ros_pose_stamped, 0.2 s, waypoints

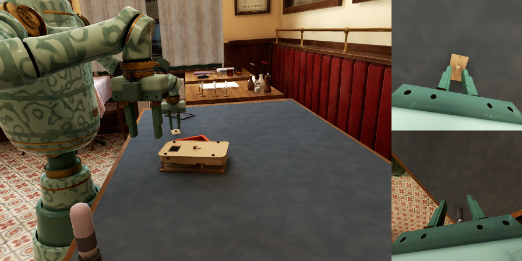R 378 -409 260, 0 -1 -100, 94 -34 0, 49. L 403 361 27, 0 0 -100, 99 11 0, 24. Base. Camera 475 -1046 465, 2 95 -31, 100 -4 -6
right_pose: {position: {x: 0.3776, y: -0.4092, z: 0.2603}, orientation: {x: 0.818, y: 0.575, z: -0.001, w: 0.002}}
right_gripper: {position: 0.0485}
left_pose: {position: {x: 0.4030, y: 0.3612, z: 0.0271}, orientation: {x: -0.666, y: -0.746, z: -0.001, w: 0.001}}
left_gripper: {position: 0.0239}
base: {forward: 0.0000, left: 0.0000, turn_left: 0.000}

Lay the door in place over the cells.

right_pose: {position: {x: 0.3775, y: -0.4094, z: 0.2603}, orientation: {x: 0.818, y: 0.575, z: -0.001, w: 0.002}}
left_pose: {position: {x: 0.4033, y: 0.3607, z: 0.0183}, orientation: {x: -0.666, y: -0.746, z: -0.002, w: 0.001}}
base: {forward: 0.0000, left: 0.0001, turn_left: 0.000}
